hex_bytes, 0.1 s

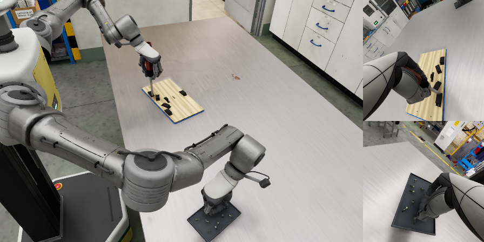R 111 789 438, 2 100 -3, -89 0 -46, 0, tips 19 44 122, 20 56 123, 7 48 69, -11 46 62. L -142 665 1039, -4 100 2, -92 -4 38, 19, tips 16 -32 134, 20 -68 135, 5 -66 133, -11 -46 60. Base. Camera 794, 0 67 74, 100 0 0

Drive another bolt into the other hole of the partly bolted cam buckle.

800800800800800800FFF8008008008008008008008008008008008007FF7FF80A800800800F4A800800800800800800800800800800800800800800800
